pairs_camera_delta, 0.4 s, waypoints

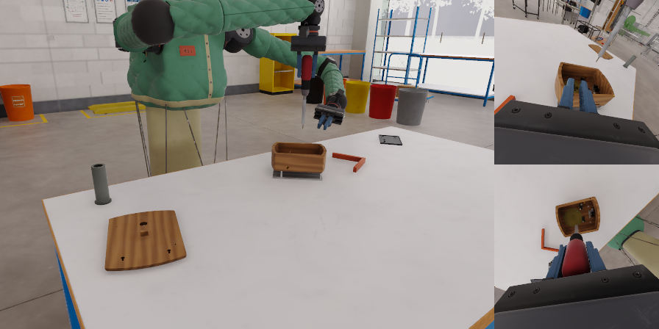R 198 -305 1206, -1 94 35, -100 -4 9, 35. L 283 -146 1346, -43 55 -72, -90 -28 33, 12. Camera 477, 1 -94 -34

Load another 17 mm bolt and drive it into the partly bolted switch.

R: position x=-31 y=+56 z=+22 rotation rx=+0.1 ry=-0.1 rz=+0.1 grip=-35 | L: position x=+79 y=-4 z=+67 rotation rx=+19.0 ry=-6.9 rz=+1.9
